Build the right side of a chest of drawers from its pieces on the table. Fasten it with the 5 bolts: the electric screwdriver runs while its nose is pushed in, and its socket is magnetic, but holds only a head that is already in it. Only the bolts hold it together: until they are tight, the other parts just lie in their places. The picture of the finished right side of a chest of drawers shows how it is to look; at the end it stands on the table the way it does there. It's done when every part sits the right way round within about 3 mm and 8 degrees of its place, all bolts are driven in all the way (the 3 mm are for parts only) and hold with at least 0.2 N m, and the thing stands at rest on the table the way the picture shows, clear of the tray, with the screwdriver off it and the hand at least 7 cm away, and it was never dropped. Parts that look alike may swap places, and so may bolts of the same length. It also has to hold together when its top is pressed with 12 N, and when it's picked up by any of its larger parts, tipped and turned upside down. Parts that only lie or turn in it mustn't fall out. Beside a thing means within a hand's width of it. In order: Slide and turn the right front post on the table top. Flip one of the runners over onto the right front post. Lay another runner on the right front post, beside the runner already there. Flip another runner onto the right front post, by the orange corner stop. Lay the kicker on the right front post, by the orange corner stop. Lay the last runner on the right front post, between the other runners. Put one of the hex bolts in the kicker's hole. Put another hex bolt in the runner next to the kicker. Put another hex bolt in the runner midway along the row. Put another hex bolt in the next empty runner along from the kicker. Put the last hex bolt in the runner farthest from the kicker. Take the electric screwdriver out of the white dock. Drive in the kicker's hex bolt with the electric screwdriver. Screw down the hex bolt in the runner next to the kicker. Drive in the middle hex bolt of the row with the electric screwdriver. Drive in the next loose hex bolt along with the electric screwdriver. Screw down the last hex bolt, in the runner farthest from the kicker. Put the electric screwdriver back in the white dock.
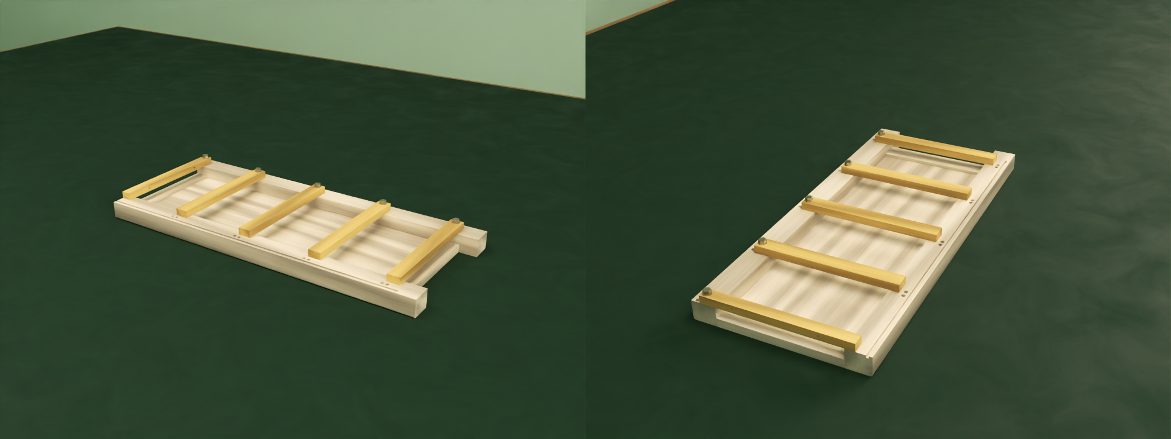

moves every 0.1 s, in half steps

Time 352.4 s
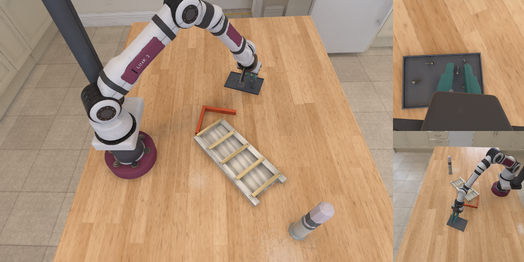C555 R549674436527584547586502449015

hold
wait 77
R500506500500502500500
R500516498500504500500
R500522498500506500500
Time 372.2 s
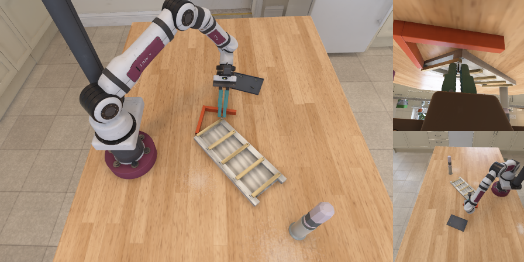C555 R514674385488567427599500483006

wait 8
R500502500
R500508498
R500510498
hold
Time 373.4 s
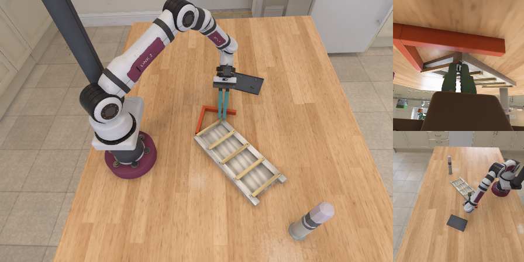C555 R514675385488567427599500483006

hold
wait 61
R498504500
hold
hold
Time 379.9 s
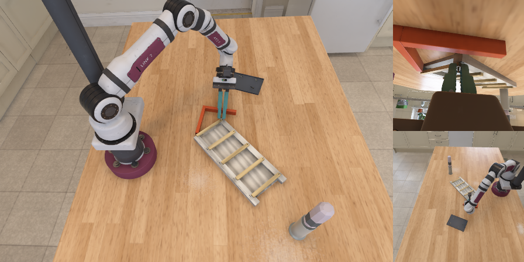C555 R514676385488567427599500483006

hold
hold
hold
hold
hold
hold
hold
hold
hold
hold
hold
hold
R502500502
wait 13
R500500500500500500514
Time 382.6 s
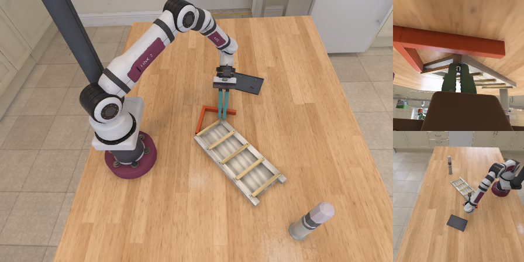C555 R514676385488567427599500483006

R500500500500500500508
hold
hold
hold
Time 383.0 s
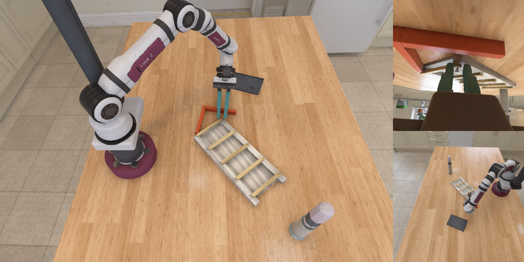C555 R514676385488567427599500483014

hold
hold
hold
hold
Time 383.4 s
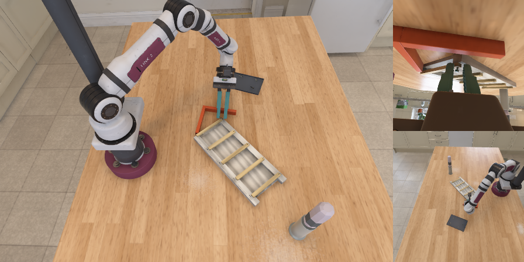C555 R514676385488567427599500483014

hold
hold
hold
hold
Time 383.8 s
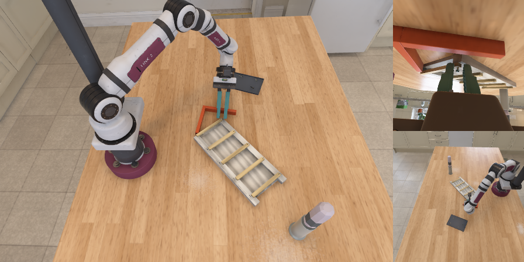C555 R514676385488567427599500483014

hold
hold
hold
hold
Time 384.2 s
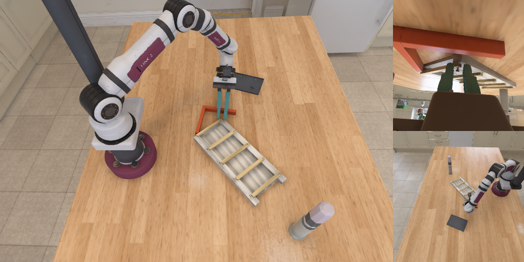C555 R514676385488567427599500483014

hold
hold
hold
hold
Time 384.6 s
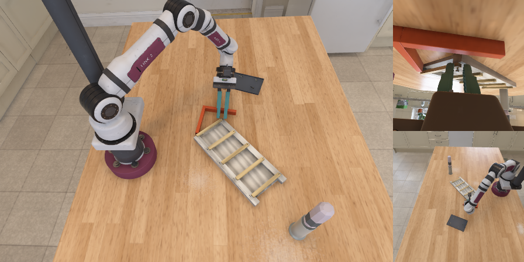C555 R514676385488567427599500483014

hold
hold
hold
hold
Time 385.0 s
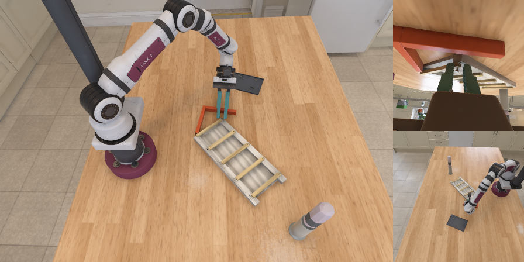C555 R514676385488567427599500483014

hold
hold
hold
hold
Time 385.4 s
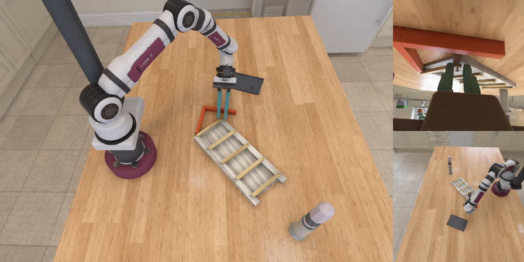C555 R514676385488567427599500483014

hold
hold
hold
hold
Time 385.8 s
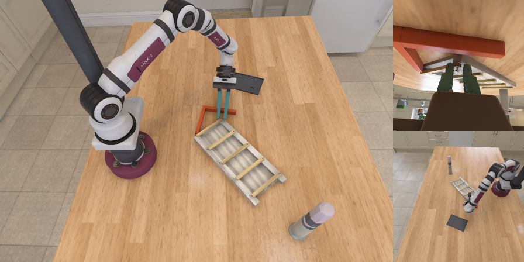C555 R514676385488567427599500483014

hold
hold
hold
hold
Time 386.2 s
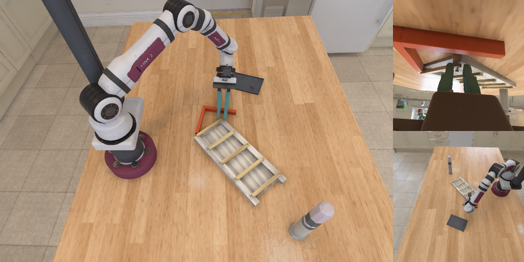C555 R514676385488567427599500483014

hold
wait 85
R500488500
R500468502
R508462514512504504500
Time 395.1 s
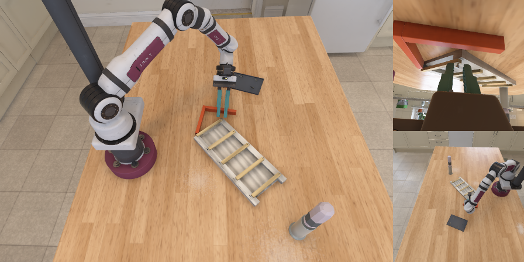C555 R514674385488567427599500483014

R522468528532508512500
R534480540550510516500
R540490548558510514500
R544496554560506512500
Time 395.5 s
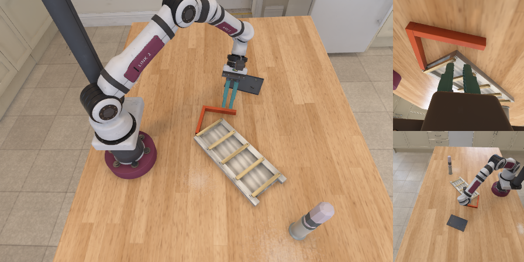C555 R519668391478582447597513479014

R546498560560502508500
R548500566560498504500
R550504568560496500500
R554508570558494496500
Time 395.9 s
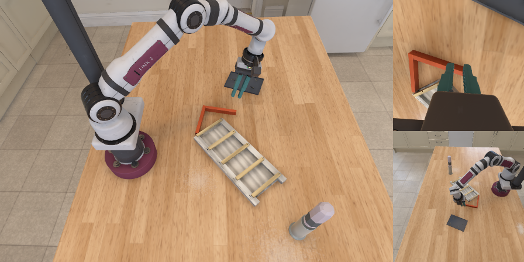C555 R530668405473596490596526489014

R554506572556492492500
R554506572554492490500
R556506572554492488500
R556508572552494484500
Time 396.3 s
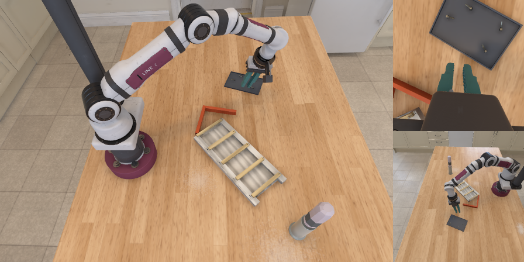C555 R541669420478594525597522504014

R554508572552494482500
R550510566548496480500
R544512558542500480500
R534514542530502484500
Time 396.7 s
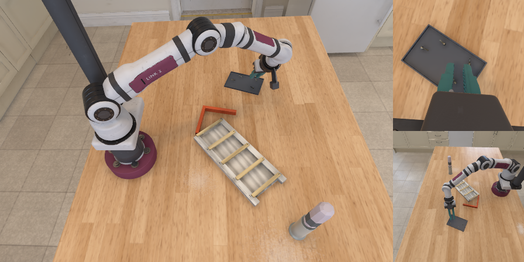C555 R550671432486585551599509512014

R524516526518502490500
R512514514510502496500
hold
R500504502
